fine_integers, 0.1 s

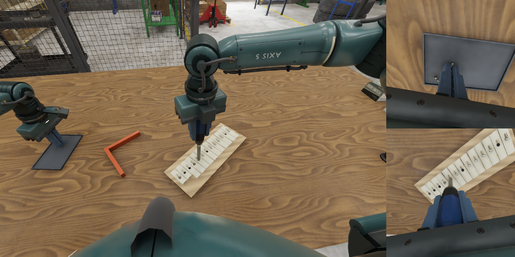R 411 -83 144, 0 0 -100, 25 -97 0, 29. L 563 391 15, 0 0 -100, -96 30 0, 2. Base. Camera 109 -14 483, 68 -12 -72, -17 -99 0
41124,-8259,14363,31123,3998,-52,2856,56291,39078,1506,-18627,25279,22,168,0,0,0

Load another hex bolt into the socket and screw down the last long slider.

41139,-8240,14445,31140,4001,5,10,56289,39079,1856,-18617,25271,3,0,4,9,1
